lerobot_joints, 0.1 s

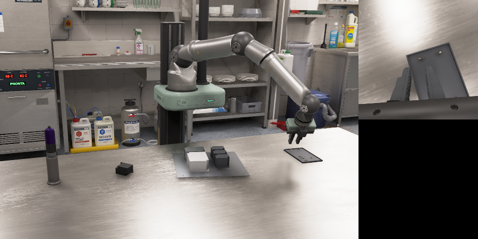R joints -21 71 14 62 9 71 40, 511 350 63, -50 15 -86, 27 96 0, 22. Torso joints 582. Base. Camera 1755 -597 595, -91 31 -29, 32 95 2
{"j1.pos": -21.5, "j2.pos": 70.8, "j3.pos": 14.0, "j4.pos": 62.0, "j5.pos": 9.2, "j6.pos": 70.7, "j7.pos": 40.1, "grip.pos": 20, "t1.pos": 582.0, "forward.pos": 0.0, "left.pos": 0.0, "turn_left.pos": 0.0}

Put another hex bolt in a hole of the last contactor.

{"j1.pos": -17.7, "j2.pos": 77.6, "j3.pos": 16.5, "j4.pos": 52.8, "j5.pos": 17.3, "j6.pos": 75.8, "j7.pos": 46.9, "grip.pos": 20, "t1.pos": 582.0, "forward.pos": 0.0, "left.pos": -0.1, "turn_left.pos": 0.0}
